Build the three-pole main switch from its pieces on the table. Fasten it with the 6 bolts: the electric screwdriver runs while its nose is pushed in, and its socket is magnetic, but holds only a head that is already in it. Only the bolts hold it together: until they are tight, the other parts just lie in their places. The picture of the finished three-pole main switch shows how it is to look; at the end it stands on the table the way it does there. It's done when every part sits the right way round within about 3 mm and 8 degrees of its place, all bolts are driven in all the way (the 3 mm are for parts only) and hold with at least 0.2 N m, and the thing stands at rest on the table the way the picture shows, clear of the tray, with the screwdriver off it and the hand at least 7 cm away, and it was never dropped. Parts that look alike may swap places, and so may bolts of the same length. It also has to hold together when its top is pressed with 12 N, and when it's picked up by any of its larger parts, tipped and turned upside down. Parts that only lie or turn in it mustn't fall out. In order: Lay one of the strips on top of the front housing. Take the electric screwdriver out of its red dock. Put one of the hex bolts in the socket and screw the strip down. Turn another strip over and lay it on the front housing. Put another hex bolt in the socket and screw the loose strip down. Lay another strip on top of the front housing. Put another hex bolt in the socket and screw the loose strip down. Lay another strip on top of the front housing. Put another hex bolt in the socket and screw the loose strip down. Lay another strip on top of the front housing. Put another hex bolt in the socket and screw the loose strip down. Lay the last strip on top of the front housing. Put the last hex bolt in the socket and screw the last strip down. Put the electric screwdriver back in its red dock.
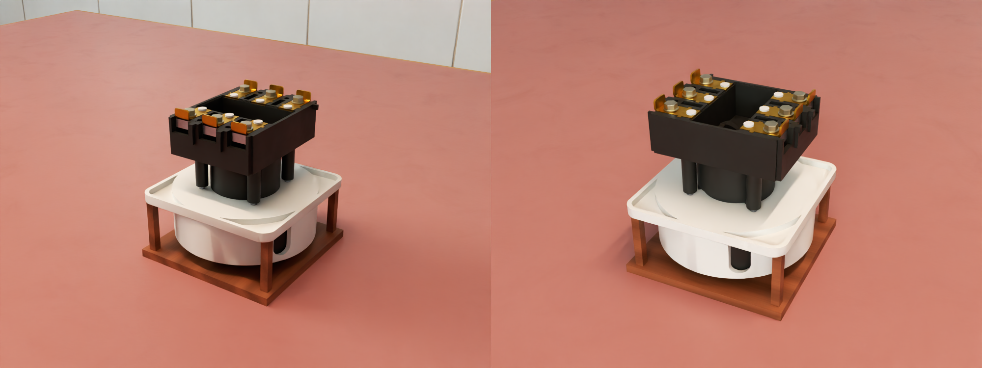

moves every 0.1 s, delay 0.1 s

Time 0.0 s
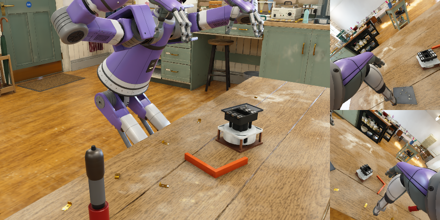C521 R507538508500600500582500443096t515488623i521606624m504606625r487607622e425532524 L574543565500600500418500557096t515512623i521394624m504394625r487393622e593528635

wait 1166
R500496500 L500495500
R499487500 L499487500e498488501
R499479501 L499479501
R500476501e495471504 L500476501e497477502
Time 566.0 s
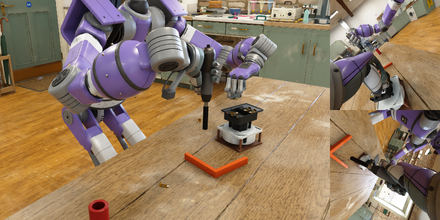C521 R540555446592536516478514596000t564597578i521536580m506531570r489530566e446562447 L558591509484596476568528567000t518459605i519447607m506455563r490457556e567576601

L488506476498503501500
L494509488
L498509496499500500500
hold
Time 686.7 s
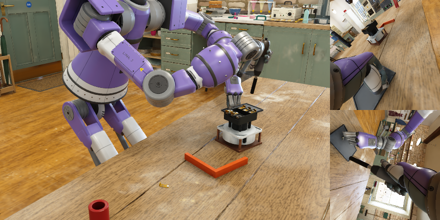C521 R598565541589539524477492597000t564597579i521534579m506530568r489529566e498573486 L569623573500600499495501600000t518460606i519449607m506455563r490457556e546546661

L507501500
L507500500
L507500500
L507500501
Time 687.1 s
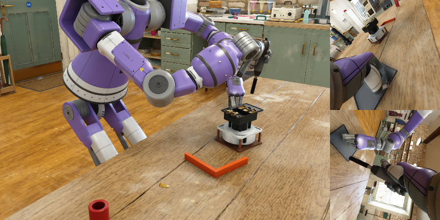C521 R598565541589539524478492597000t564597579i521534579m506530568r489529566e498573486 L571623573500600499495501600000t518460606i519449607m506455563r490457556e546548660

L507499501i501505497
L507499500
L507500500
L506500500
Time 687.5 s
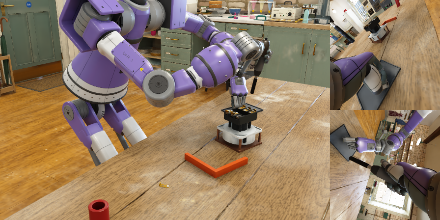C521 R598565541589539524478492597000t564597579i521534579m506530568r489529566e498573486 L575623573500600499495501600000t518460606i519449607m506455563r490457556e546549660

L504499500
hold
L501495501500499500500
L502489502500498500500
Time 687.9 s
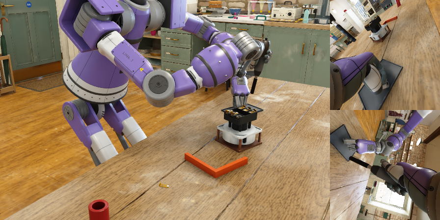C521 R598565541589539524478492597000t564597579i521534579m506530568r489529566e498573486 L576623573500600499495501600000t518460606i519449607m506455563r490457556e546550660

L503488502500494500500
L502490502500488500500
L502493502500485500500
L502494502500484500500
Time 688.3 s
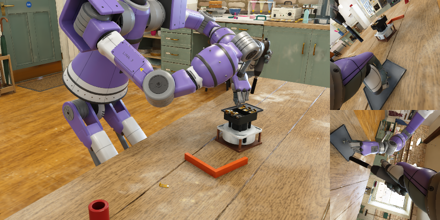C521 R598565541589539524478492597000t564597579i521534579m506530568r489529566e498573486 L577618574500600500482500598000t518460606i519449607m506455563r490457556e547544661

L502495501500483500500t501496498i501503498m500500501r500500501
L502496501499482500500t500502499i499497499m500502504r500501505
L501497501499483500500t500507501i499491501m500503508
L501497501499483500500t500508501i499490501m500501507r500503507
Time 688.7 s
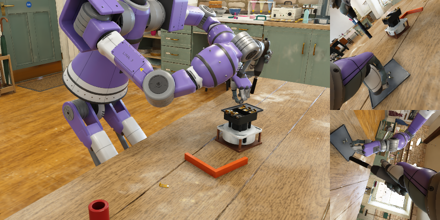C521 R598565541589539524478492597000t564597579i521534579m506530568r489529566e498573486 L578616574500600499459501591000t518461605i519447607m506457566r490458559e547538662

L501498501500484499500i499493501r500501506
L501498501500485499500m500500502
L501499501500488500500m500499503r500500502
L501499500499492500500m500500502
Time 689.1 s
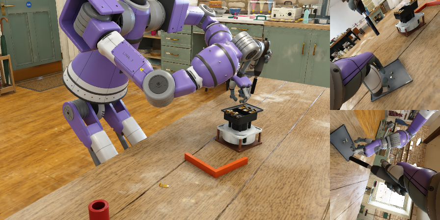C521 R598565541589539524478492597000t564597579i521534579m506530568r489529566e498573486 L578615575501600499439502580005t518468607i518439608m506457572r490459565e547537662

L500500500500495500500m500499502
L499500500500498500500
L500500500
hold
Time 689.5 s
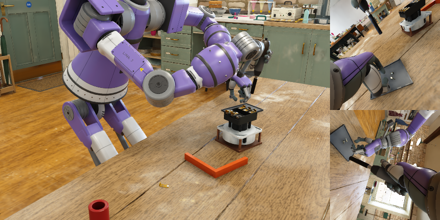C521 R598565541589539524478492597000t564597579i521534579m506530568r489529566e498573486 L578615575501600498435502576006t518468607i518438608m506456574r490460566e547539662

hold
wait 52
L502499498500502500500
L507498494500505500500
L512498490500509500500
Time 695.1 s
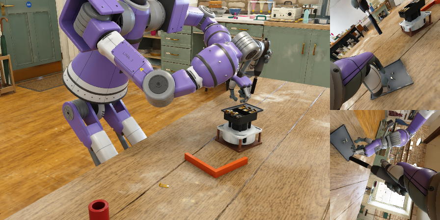C521 R598565541589539524478492597000t564597579i521534579m506530568r489529566e498573486 L579615575501600498436502576006t518468607i518438608m506456574r490460566e547539662

L516499487500514500500
L518499486500517500500
L517499486500519500500
L514499488500519500500
